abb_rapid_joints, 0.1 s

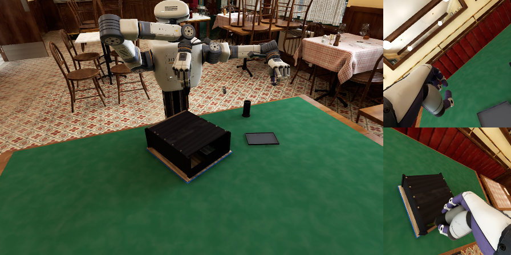R joints 132 19 -96 119 99 -99 124, 405 -36 1035, -2 3 -100, 87 -49 -3, 26, tips 16 23 124, 23 63 125, 5 64 126, -10 43 56, -22 42 51. L joints 57 84 -41 120 69 -43 28, 559 339 1022, 49 -13 -86, -83 23 -50, 2, tips 18 -35 107, 18 -60 108, 6 -43 74, -10 -41 66, -21 -39 59. Torso joints 562. Base. Camera 1362 -283 1441, -81 22 -55, 29 96 -4
T_ROB_R: MoveAbsJ [131.5,19.4,-95.8,118.9,99.1,-99.0,123.9], vmax, fine, tool0;
T_ROB_R: g_MoveTo 25.7;
T_ROB_R: Set_thumb [16.0,22.8,124.2];
T_ROB_R: Set_index [23.4,62.6,125.5];
T_ROB_R: Set_middle [5.4,64.3,125.7];
T_ROB_R: Set_ring [-10.0,42.6,56.0];
T_ROB_R: Set_little [-21.7,41.6,50.7];
T_ROB_L: MoveAbsJ [57.2,84.4,-41.2,119.6,68.6,-42.7,28.3], vmax, fine, tool0;
T_ROB_L: g_MoveTo 2.3;
T_ROB_L: Set_thumb [18.0,-34.5,106.8];
T_ROB_L: Set_index [18.0,-60.2,108.2];
T_ROB_L: Set_middle [6.2,-43.4,73.8];
T_ROB_L: Set_ring [-9.7,-40.7,65.9];
T_ROB_L: Set_little [-21.3,-39.1,59.3];
Set_torso [562.4];
Set_base [0.0,0.0,0.0];

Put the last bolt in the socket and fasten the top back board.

T_ROB_R: MoveAbsJ [131.2,18.8,-96.0,119.1,98.9,-98.8,124.7], vmax, fine, tool0;
T_ROB_R: g_MoveTo 10.7;
T_ROB_R: Set_thumb [17.0,46.8,117.2];
T_ROB_R: Set_index [21.5,50.8,121.5];
T_ROB_R: Set_middle [5.3,51.7,120.6];
T_ROB_R: Set_ring [-10.0,42.5,55.9];
T_ROB_R: Set_little [-21.0,41.0,51.4];
T_ROB_L: MoveAbsJ [57.2,84.5,-41.2,119.7,68.6,-42.6,28.3], vmax, fine, tool0;
T_ROB_L: g_MoveTo 2.4;
T_ROB_L: Set_thumb [17.9,-34.0,106.7];
T_ROB_L: Set_index [18.1,-60.1,108.0];
T_ROB_L: Set_middle [6.1,-43.6,73.9];
T_ROB_L: Set_ring [-9.7,-40.8,65.5];
T_ROB_L: Set_little [-21.1,-39.1,59.3];
Set_base [0.0,0.2,0.0];
